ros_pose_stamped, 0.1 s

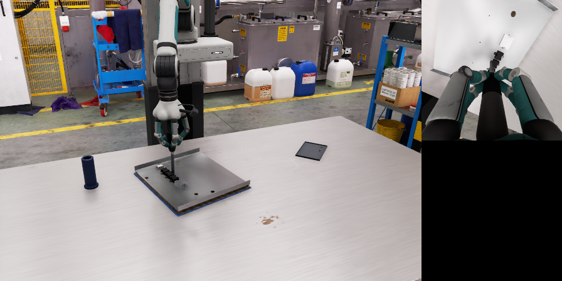R 603 -222 143, 3 1 -100, -29 -96 -1, 21, tips 0 -21 146, 20 -6 146, 11 13 145, -9 14 145, -17 -6 145. Base. Camera 1704 -528 650, -85 35 -40, 38 93 0
pose: {position: {x: 0.6034, y: -0.2217, z: 0.1433}, orientation: {x: -0.989, y: 0.148, z: -0.013, w: 0.005}}
gripper: {position: 0.0206}
thumb: {thumb_x: 0.0000, thumb_y: -0.0212, thumb_z: 0.1458}
index: {index_x: 0.0196, index_y: -0.0057, index_z: 0.1456}
middle: {middle_x: 0.0112, middle_y: 0.0132, middle_z: 0.1452}
ring: {ring_x: -0.0092, ring_y: 0.0136, ring_z: 0.1446}
little: {little_x: -0.0173, little_y: -0.0064, little_z: 0.1455}
base: {forward: 0.0000, left: 0.0000, turn_left: 0.000}

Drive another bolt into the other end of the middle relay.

pose: {position: {x: 0.6024, y: -0.2207, z: 0.1372}, orientation: {x: -0.989, y: 0.148, z: -0.013, w: 0.006}}
gripper: {position: 0.0181}
thumb: {thumb_x: 0.0030, thumb_y: 0.0127, thumb_z: 0.1199}
index: {index_x: -0.0234, index_y: -0.0066, index_z: 0.1136}
middle: {middle_x: -0.0115, middle_y: -0.0180, middle_z: 0.1123}
ring: {ring_x: 0.0090, ring_y: -0.0143, ring_z: 0.1186}
little: {little_x: 0.0246, little_y: 0.0039, little_z: 0.1046}
base: {forward: 0.0000, left: -0.0001, turn_left: 0.000}
